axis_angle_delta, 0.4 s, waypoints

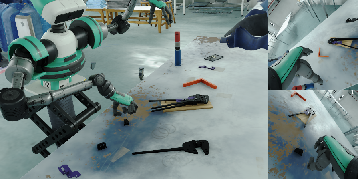R 482 -85 63, 1 -1 -100, 80 61 0, 20, tips 16 22 107, 17 70 108, 6 44 75, -10 40 67, -22 39 60. L 412 431 362, 0 0 -100, -100 0 0, 96, tips 15 12 123, 21 -106 124, 4 -106 125, -13 -107 122, -28 -104 102. Base. Camera 1123 -990 720, -49 76 -43, 86 51 -9

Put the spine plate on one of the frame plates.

right position: 0.0 -0.1 -4.0; rotation: 0.54 0.05 0.84 1.5; gripper: 1.9; thumb: 0.0 0.1 0.0; index: 0.0 0.0 0.0; middle: 0.0 0.0 0.0; ring: -0.1 0.1 0.0; little: 0.0 -0.1 0.1
left position: 0.0 0.0 0.0
